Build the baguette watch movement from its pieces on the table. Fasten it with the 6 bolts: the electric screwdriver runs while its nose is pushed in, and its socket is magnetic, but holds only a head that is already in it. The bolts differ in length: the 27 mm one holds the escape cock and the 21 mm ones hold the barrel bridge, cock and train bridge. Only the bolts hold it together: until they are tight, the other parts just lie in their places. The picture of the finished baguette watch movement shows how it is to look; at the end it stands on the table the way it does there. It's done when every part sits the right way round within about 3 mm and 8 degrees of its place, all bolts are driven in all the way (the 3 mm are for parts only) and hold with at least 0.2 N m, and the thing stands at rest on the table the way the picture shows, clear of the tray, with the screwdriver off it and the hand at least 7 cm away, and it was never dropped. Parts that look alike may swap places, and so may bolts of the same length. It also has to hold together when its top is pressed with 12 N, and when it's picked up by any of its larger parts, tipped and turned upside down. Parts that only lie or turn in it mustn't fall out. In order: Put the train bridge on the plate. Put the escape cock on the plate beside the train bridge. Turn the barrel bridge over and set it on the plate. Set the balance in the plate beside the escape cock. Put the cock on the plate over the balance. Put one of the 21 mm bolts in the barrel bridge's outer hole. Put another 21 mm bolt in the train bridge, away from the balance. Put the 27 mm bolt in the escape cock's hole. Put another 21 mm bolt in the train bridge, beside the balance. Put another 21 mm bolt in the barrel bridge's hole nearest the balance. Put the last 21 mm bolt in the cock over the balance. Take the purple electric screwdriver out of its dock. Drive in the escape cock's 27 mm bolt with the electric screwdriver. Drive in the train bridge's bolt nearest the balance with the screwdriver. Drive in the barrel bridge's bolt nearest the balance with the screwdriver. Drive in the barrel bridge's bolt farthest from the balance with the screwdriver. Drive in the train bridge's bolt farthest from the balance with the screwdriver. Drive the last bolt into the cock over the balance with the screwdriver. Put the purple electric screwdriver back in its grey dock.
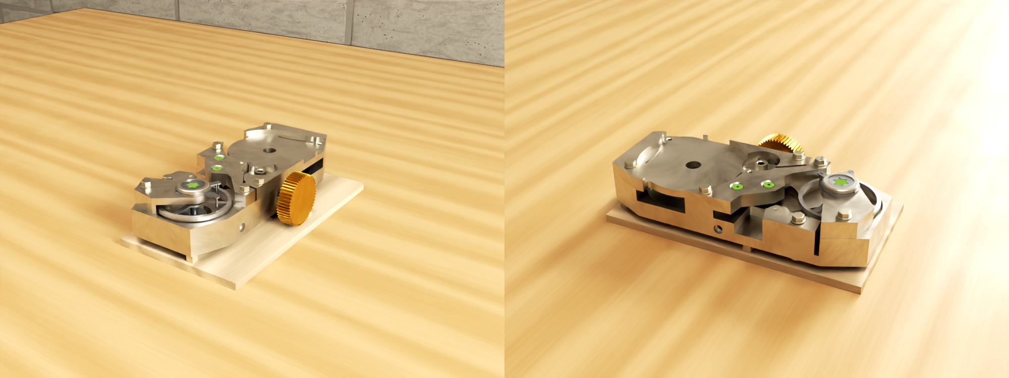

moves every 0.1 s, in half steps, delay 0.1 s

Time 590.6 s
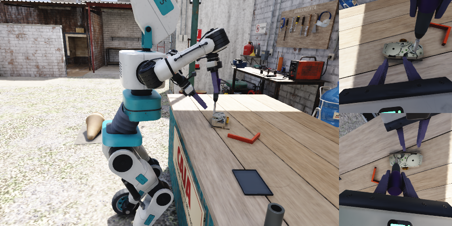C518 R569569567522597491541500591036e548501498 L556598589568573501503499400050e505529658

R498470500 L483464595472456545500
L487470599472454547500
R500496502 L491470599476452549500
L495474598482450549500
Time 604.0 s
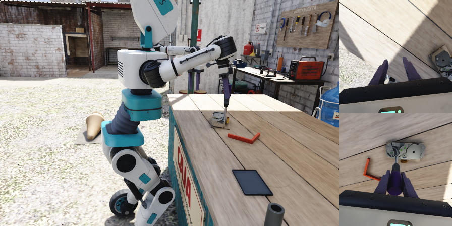C518 R585578566523597492533500594036e556508497 L544585644505600501576497435050e473521676

hold
R500510498
hold
R500510500
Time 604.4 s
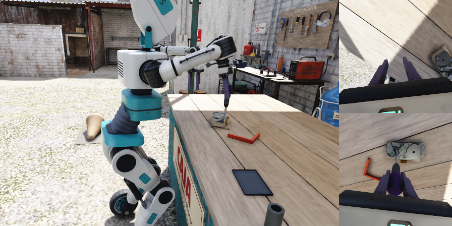C518 R585579566523597492533500594036e556508497 L544585644505600501576497435050e473521676

R500510500
hold
hold
hold
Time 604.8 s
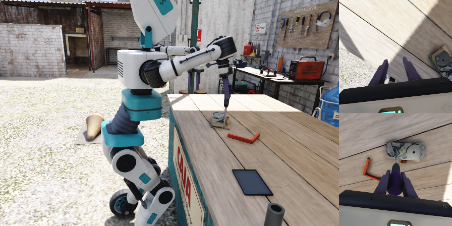C518 R585579566523597492532500595036e556508497 L544585644505600501576497435050e473521676

hold
hold
hold
hold
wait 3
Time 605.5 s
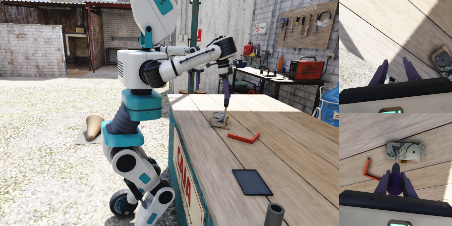C518 R585579566523597492533500594036e556508497 L544585644505600501576497435050e473521676

hold
hold
hold
hold
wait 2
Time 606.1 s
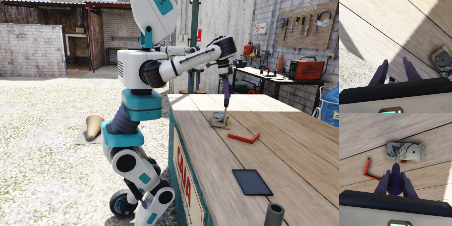C518 R585579566523597492533500594036e556508497 L544585644505600501576497435050e473521676

hold
hold
hold
hold
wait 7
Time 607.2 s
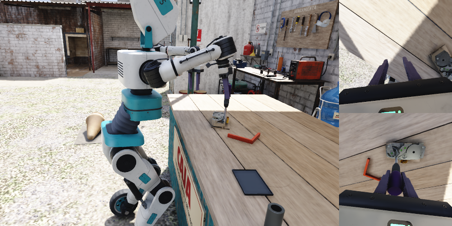C518 R585579566523597492533500594036e556508497 L544585644505600501576497435050e473521676

hold
hold
hold
hold
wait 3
